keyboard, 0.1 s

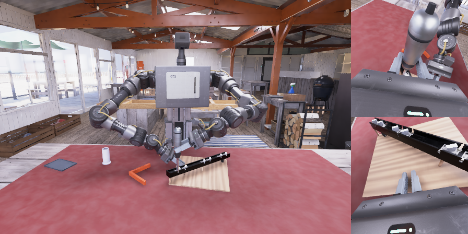R 36 506 967, 81 58 -12, -15 0 -99, 11. L 8 353 832, -88 47 -1, -2 -2 100, 35. Base. Camera 527, 0 24 97, 100 0 0

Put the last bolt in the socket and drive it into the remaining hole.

L> x35
